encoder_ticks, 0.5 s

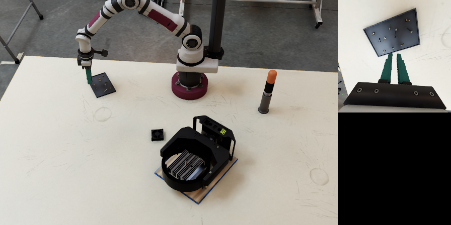R joints 86 47 90 -11 46 -17, 34 -464 44, 1 -5 -100, 99 14 1, 12. Camera 1338 30 1267, -68 -6 -73, -9 100 0
3029,2585,3071,1923,2574,1855,12

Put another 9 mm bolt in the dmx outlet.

3034,2595,3063,1924,2560,1850,12
